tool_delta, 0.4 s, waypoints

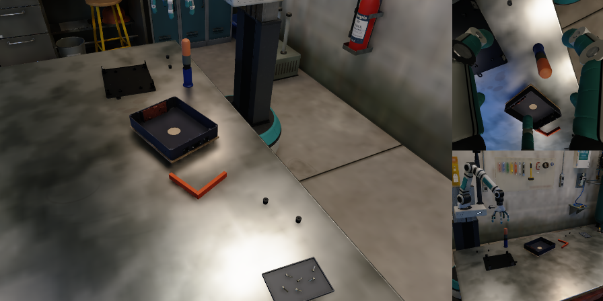R -201 448 1403, 0 100 0, 57 0 -82, 137, tips 0 -77 147, 73 -24 147, 45 62 147, -45 62 147, -73 -24 147. Base. Camera 773, 2 65 76, 100 -2 0

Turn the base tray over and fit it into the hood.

R443446550501499466473t500510500i484505500m490486500r510486500l516505500 B500500500
